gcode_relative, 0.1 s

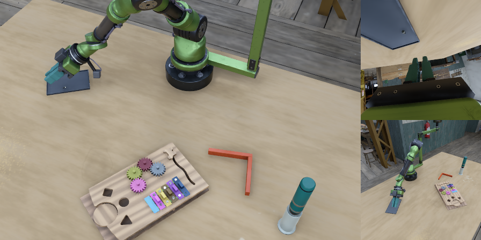R 278 -381 77, 44 -66 -61, 86 51 6, 12. Camera 936 397 993, -57 -26 -78, -42 91 0

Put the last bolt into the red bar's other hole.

G91 G1 X-2.8 Y-4.5 Z-0.1 A-1.0 B0.6 C0.9 S12.2
